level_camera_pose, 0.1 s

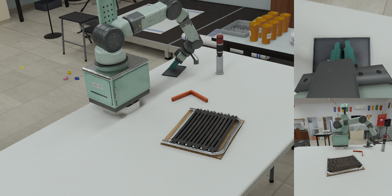R 73 985 2195, -61 77 19, 30 0 95, 12. Camera 1006, -4 47 88, 100 8 0
R518746799439577519530500595012

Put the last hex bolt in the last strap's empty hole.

R518746799439577519530500595007
